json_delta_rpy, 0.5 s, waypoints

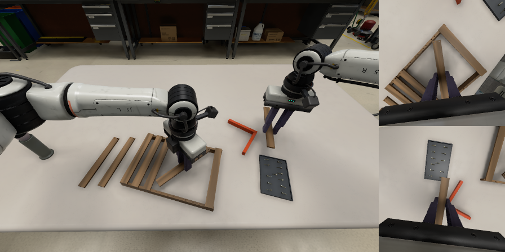R 516 -297 94, 0 0 -100, 26 97 0, 24. L 398 16 57, 0 0 -100, -78 -62 0, 24. Base. Head 0 48. Camera 149 0 520, 67 0 -74, 0 -100 0

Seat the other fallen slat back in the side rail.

{"right": {"position": {"x": -0.2, "y": 0.1, "z": -0.1}, "rotation": {"roll": -0.1, "pitch": -0.1, "yaw": -0.1}, "grip": 0.00}, "left": {"position": {"x": 10.3, "y": 38.4, "z": 12.8}, "rotation": {"roll": 5.7, "pitch": -5.4, "yaw": 26.5}, "grip": 0.00}}
